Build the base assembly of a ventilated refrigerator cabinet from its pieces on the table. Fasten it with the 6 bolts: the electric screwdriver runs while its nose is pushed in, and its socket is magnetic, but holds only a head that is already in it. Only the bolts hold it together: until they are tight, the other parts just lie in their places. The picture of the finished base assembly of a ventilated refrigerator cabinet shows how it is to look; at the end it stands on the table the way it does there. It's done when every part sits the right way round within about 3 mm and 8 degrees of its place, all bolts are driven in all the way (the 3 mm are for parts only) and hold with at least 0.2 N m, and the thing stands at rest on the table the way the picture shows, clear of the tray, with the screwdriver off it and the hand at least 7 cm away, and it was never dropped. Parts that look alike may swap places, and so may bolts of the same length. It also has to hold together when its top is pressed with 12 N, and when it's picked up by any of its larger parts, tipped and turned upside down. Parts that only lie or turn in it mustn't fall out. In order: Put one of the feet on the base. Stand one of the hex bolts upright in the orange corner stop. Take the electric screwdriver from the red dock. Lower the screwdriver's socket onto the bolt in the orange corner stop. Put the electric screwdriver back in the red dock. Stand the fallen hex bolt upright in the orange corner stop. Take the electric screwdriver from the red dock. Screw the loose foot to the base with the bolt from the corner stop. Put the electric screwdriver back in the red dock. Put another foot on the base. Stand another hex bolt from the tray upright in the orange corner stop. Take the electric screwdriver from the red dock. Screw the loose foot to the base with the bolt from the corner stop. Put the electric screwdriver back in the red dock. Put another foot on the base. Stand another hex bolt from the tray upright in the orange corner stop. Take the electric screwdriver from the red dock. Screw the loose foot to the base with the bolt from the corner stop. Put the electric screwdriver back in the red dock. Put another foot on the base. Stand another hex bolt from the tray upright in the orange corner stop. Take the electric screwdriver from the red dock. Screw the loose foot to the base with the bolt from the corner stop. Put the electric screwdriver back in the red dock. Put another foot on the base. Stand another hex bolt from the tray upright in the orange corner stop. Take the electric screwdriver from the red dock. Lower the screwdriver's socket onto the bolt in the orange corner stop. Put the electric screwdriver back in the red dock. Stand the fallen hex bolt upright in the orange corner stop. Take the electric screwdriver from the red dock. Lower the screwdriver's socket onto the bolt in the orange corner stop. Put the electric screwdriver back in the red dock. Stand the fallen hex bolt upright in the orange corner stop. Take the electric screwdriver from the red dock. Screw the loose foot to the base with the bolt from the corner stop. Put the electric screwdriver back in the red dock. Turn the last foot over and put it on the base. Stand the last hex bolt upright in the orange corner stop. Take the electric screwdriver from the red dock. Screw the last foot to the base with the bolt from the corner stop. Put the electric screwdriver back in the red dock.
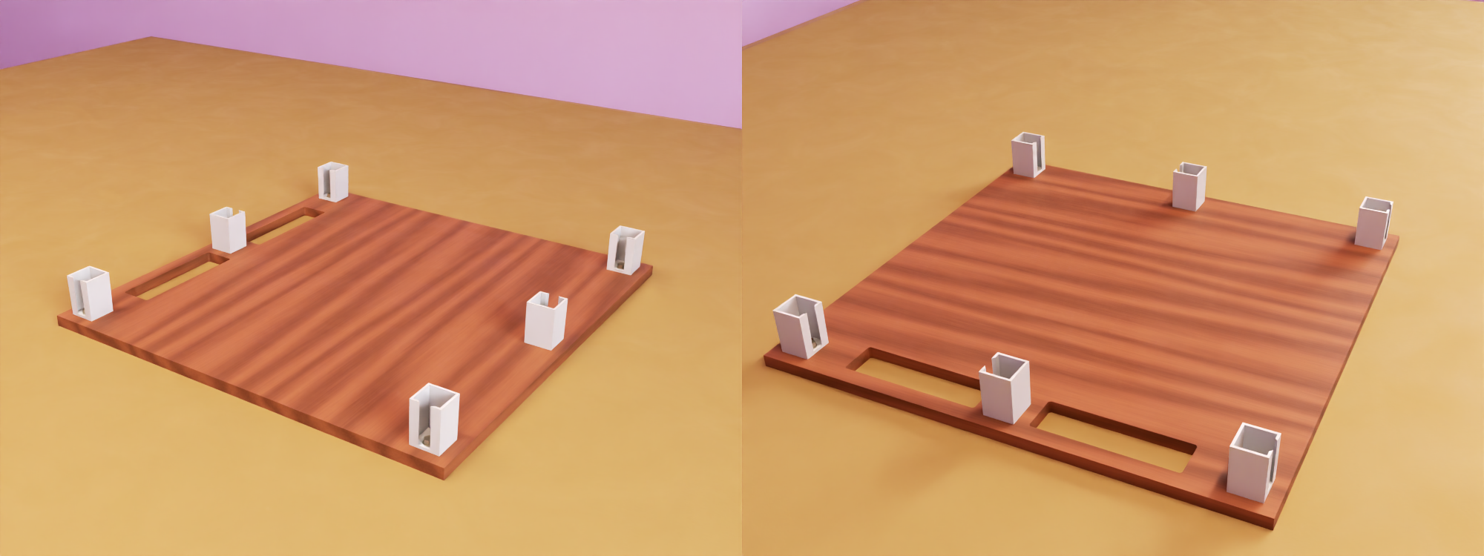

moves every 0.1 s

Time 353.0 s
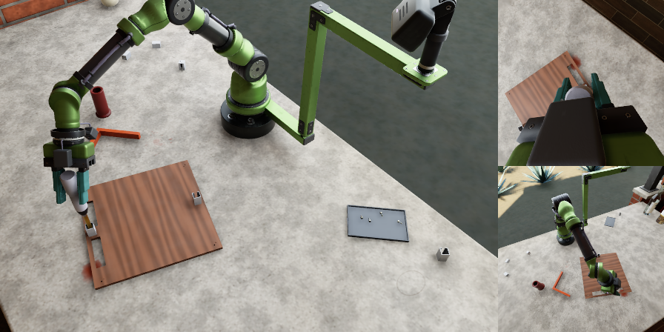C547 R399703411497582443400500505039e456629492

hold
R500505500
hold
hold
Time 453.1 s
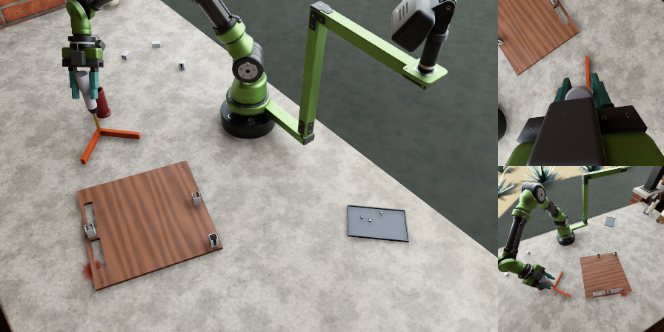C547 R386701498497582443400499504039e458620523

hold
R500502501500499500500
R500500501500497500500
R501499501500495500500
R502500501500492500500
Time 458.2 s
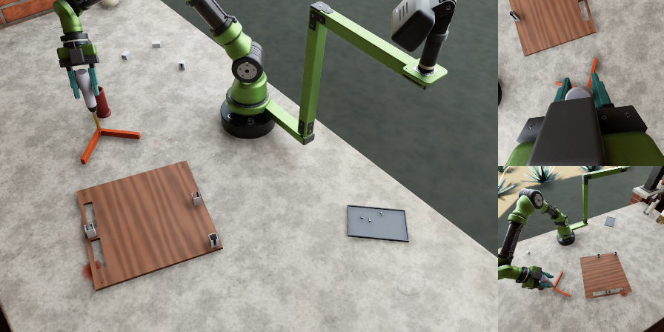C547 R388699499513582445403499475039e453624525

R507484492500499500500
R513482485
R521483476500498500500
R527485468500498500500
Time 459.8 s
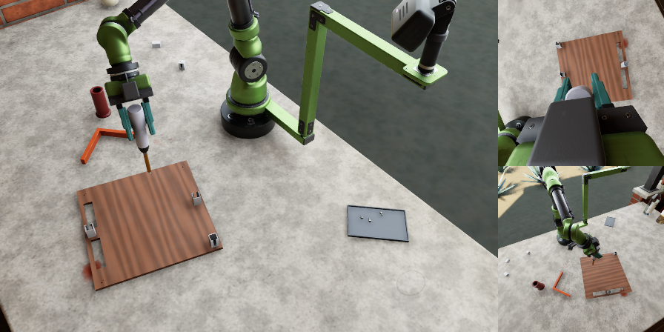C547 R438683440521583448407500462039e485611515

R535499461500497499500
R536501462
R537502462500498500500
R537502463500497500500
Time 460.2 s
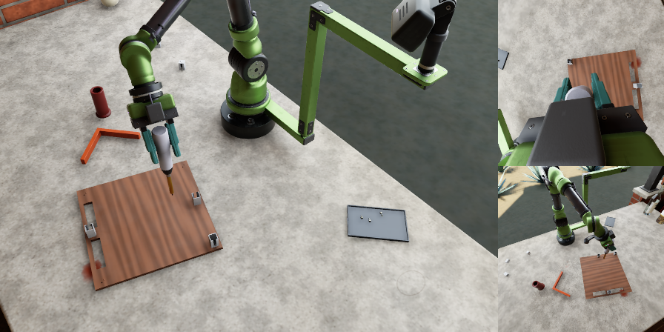C547 R454684423524583449409501459039e485612511

R537502463499497500500
R536502464499498500500
R535504467500498500500
R532507472500498501500
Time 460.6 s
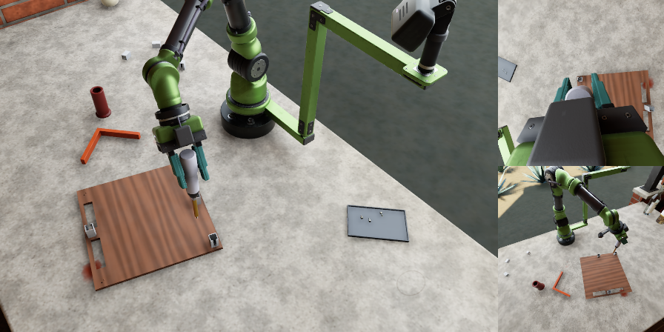C547 R471685407526582449410501456039e483613505

R524510480499498501500
R515511487
R507511494
R502508498
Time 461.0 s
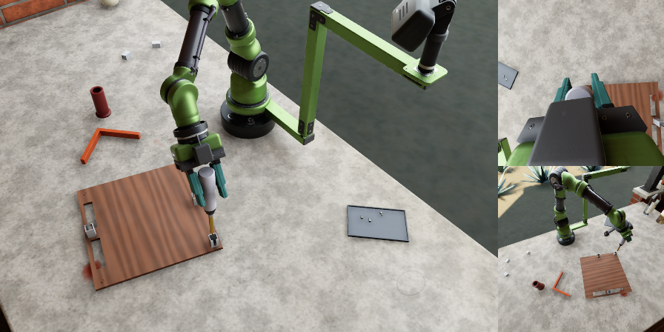C547 R478690401526582449411499454039e481615500

R500504500
hold
hold
R499499501
hold
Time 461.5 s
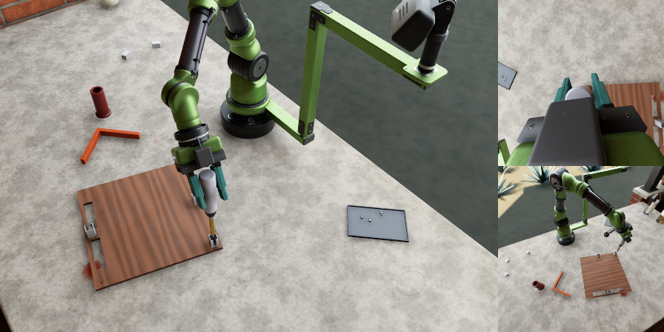C547 R479691401526582449411499454039e481615500

hold
hold
hold
hold
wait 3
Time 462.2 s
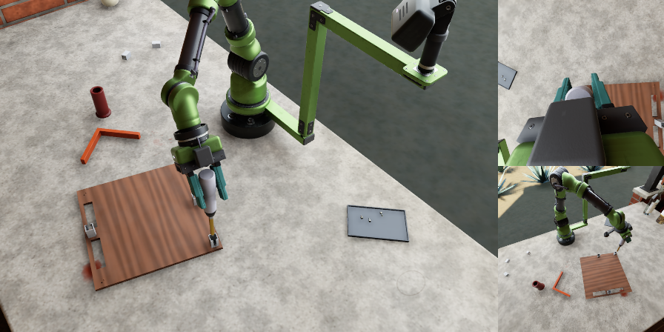C547 R478691401526582449411499454039e481615500

hold
hold
hold
hold
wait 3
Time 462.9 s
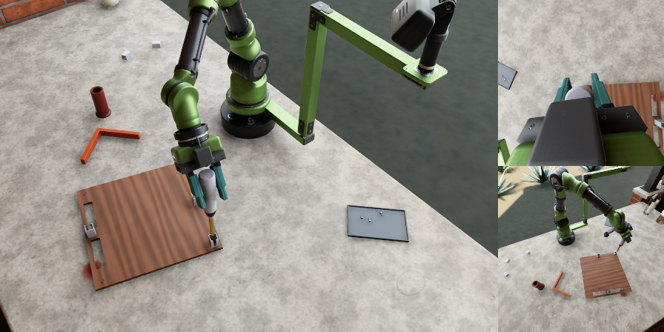C547 R478691401526582449411499454039e481615500

hold
hold
hold
hold
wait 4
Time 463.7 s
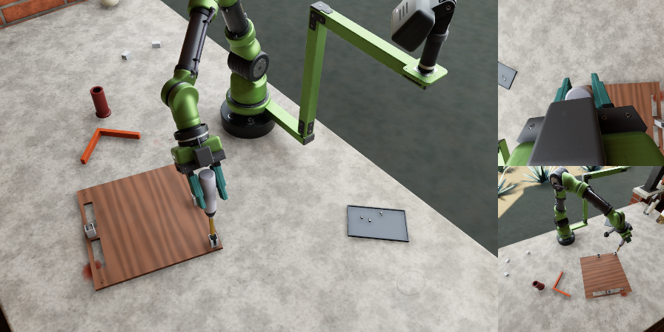C547 R478691401526582449411499454039e481615500

hold
hold
hold
hold
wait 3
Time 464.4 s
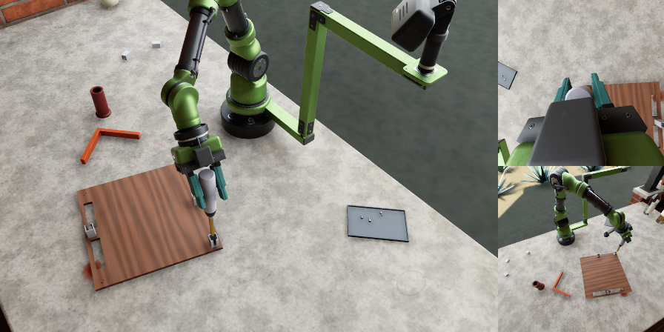C547 R478691401526582449411499454039e481615500

R500501500
R500503500
R501506501
R501509502
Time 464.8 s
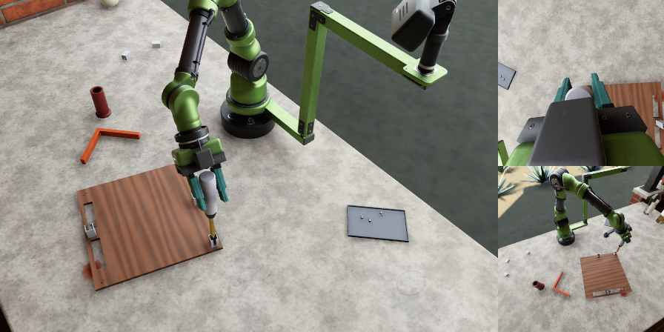C547 R479693401526582449411499454039e481615500

R501512501
R501513501
R500513500
R500511501
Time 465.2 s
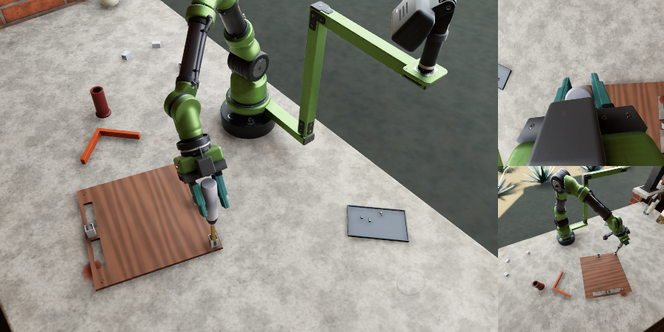C547 R479699401526582449411499454039e479616498

R500508501
R500505500
R499504500
R500503500
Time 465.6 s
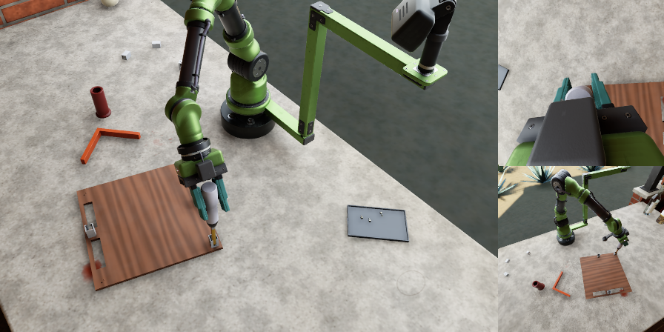C547 R479702401526582449411499454039e478616497

R500503500
hold
hold
R499500500
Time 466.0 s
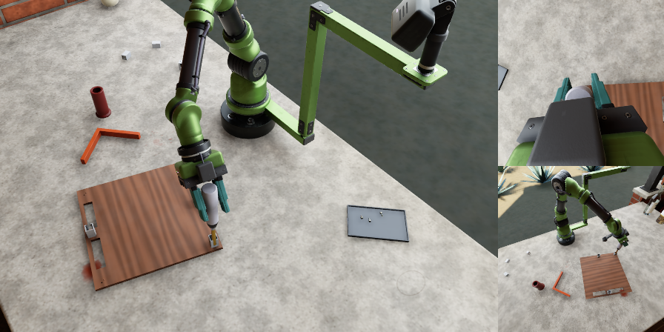C547 R479702401526582449411499454039e477617496

hold
hold
R500500500
hold
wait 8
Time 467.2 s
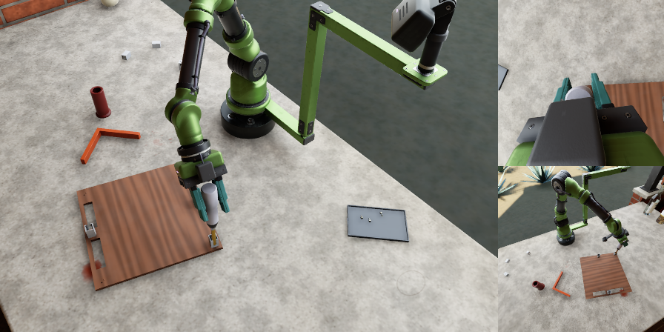C547 R479702401526582449411500454039e477617496

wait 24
R500501500
R500503500
R500504500
R500504500
R500504500
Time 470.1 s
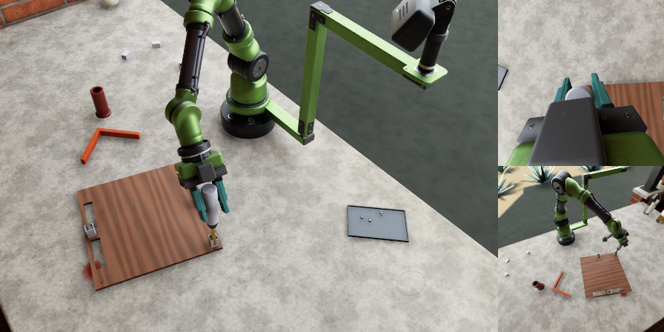C547 R479703401526582449411500454039e477617496

R500504500
R500504500
hold
R500504500
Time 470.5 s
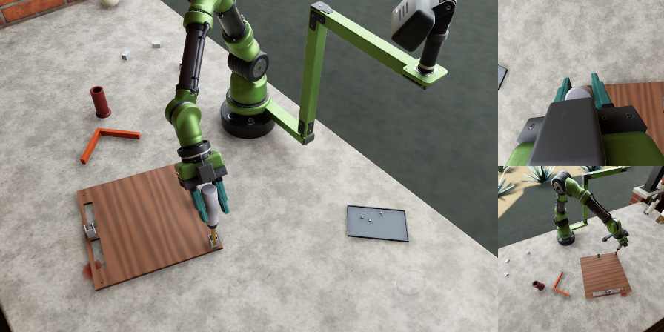C547 R479703401526582449411500454039e477617496

hold
hold
R500504500
hold
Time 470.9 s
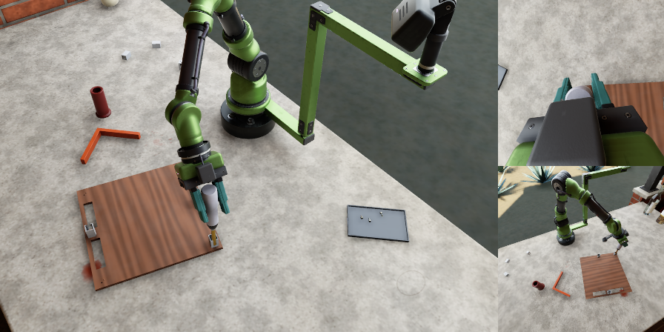C547 R479704401526582449411500454039e477617496

R500504500
hold
R500504500
hold
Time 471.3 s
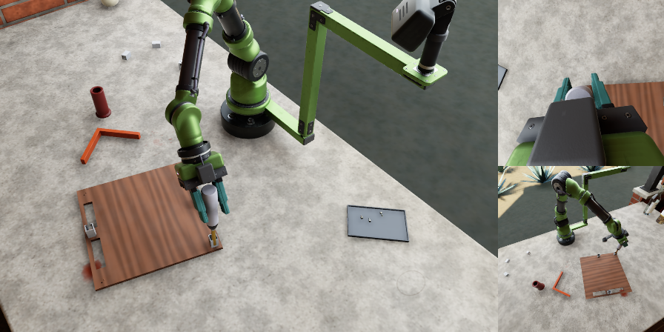C547 R479704401526582449411500454039e477617496

R500504500
hold
R500504500
hold
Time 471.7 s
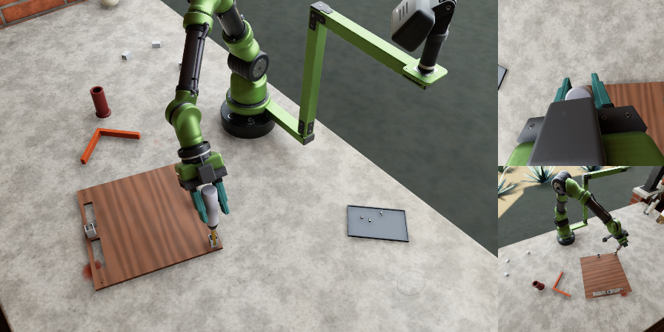C547 R479704401526582449411500454039e477617496

R500504500
hold
R500504500
hold
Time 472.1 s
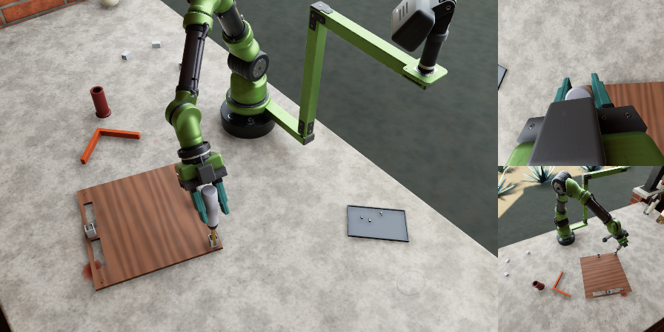C547 R479704401526582449411500454039e477617496

hold
R500504501
hold
hold
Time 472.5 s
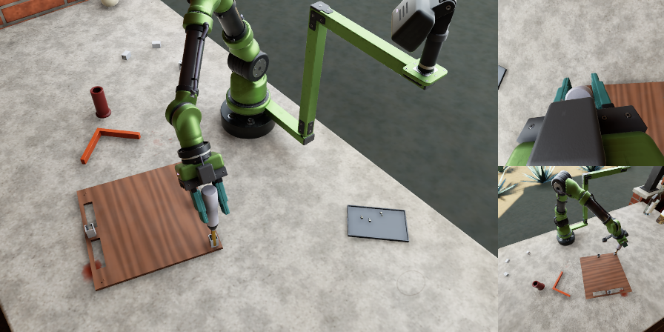C547 R479704401526582449411500454039e477617496

hold
hold
hold
hold
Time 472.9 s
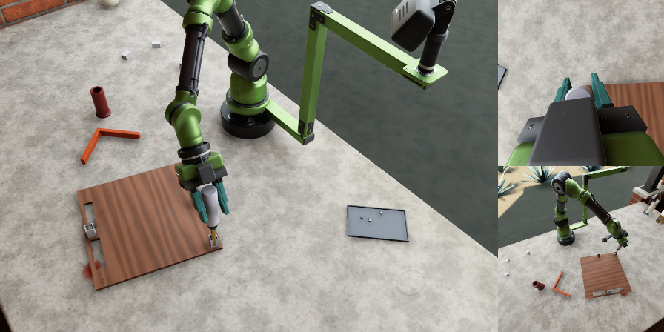C547 R479704401526582449411500454039e477617496

hold
hold
R500502500
R500499500
R499498502498500499500
